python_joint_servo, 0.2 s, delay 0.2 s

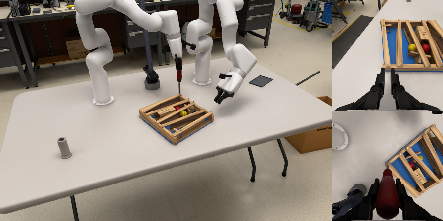R joints 43 -9 22 126 4 53 -3, 249 93 243, 7 14 -99, 91 -41 1, 34. L joints -19 5 13 142 74 53 -137, 483 224 119, 23 -76 -60, -95 -30 1, 12. Camera 1566 -414 833, -81 26 -53, 33 94 -4
right.servo_j([0.755, -0.154, 0.379, 2.196, 0.069, 0.933, -0.051])
right.gripper.move(0.034)
left.servo_j([-0.324, 0.080, 0.220, 2.481, 1.298, 0.928, -2.390])
left.gripper.move(0.012)

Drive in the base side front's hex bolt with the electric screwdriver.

right.servo_j([0.753, -0.135, 0.381, 2.194, 0.060, 0.933, -0.047])
right.gripper.move(0.000)
